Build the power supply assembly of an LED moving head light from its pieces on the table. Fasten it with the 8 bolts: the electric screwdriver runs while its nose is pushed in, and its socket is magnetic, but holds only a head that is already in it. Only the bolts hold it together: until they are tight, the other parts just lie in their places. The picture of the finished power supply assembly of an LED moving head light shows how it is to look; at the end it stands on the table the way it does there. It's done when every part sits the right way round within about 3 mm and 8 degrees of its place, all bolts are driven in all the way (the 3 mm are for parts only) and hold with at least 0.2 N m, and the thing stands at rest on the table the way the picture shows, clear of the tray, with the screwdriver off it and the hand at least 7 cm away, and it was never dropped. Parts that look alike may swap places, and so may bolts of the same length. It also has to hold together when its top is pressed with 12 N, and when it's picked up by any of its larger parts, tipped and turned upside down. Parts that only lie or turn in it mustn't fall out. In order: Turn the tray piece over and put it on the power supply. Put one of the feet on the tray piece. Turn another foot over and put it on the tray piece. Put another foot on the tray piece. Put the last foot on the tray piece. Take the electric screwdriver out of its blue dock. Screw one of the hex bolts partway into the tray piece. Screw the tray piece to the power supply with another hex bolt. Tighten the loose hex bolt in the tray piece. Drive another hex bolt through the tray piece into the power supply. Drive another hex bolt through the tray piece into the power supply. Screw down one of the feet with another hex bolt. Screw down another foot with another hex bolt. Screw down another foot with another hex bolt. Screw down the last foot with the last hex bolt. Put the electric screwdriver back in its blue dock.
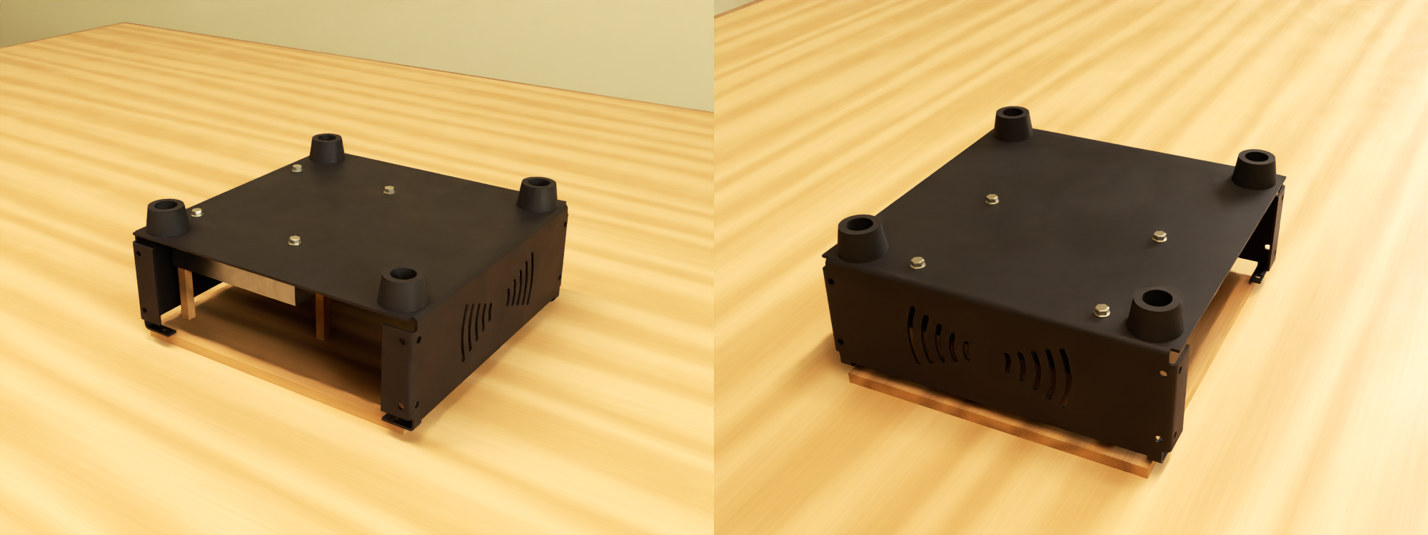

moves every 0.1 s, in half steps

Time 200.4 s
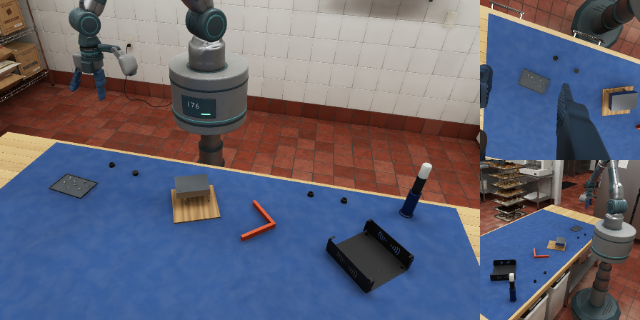C536 R386640525499600500598501481090e433504566

R502498502
hold
hold
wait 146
B500502500
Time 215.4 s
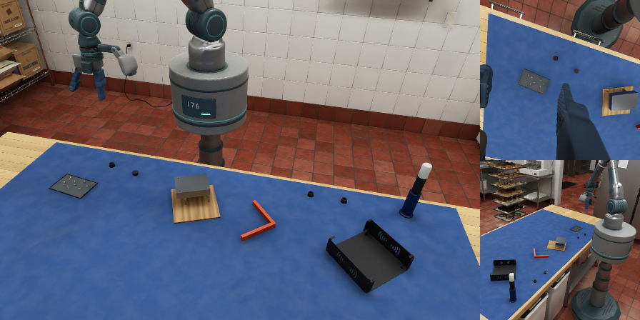C536 R386640525499600500598501481090e433504566

B499507500
B498514500
B497521500
B497527500
